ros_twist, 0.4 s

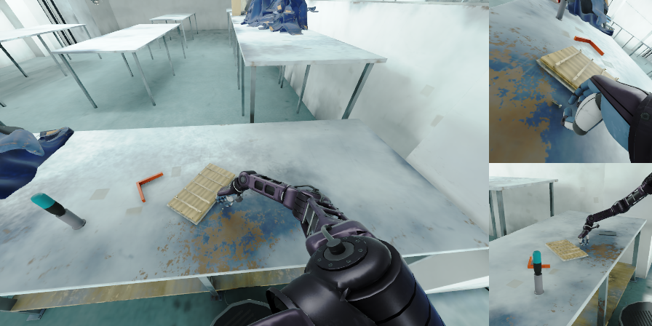R 512 -202 17, -13 18 -97, 81 59 0, 2, tips 15 28 91, 15 50 92, 5 37 62, -8 34 56, -18 33 50. Base. Head -34 44. Camera 119 -49 694, 59 -40 -70, -56 -83 0

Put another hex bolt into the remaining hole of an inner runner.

twist: {linear: {x: -0.015, y: 0.034, z: -0.022}, angular: {x: 0.00, y: 0.01, z: -0.11}}
gripper: {position: 0.002}
thumb: {thumb_x: 0.000, thumb_y: 0.000, thumb_z: 0.000}
index: {index_x: 0.000, index_y: 0.000, index_z: 0.000}
middle: {middle_x: 0.000, middle_y: 0.000, middle_z: 0.000}
ring: {ring_x: 0.000, ring_y: 0.000, ring_z: 0.000}
little: {little_x: 0.000, little_y: 0.000, little_z: 0.000}
cmd_vel: {linear: {x: 0.000, y: 0.000}, angular: {z: 0.000}}
head: {pan: 0.00, tilt: 0.00}
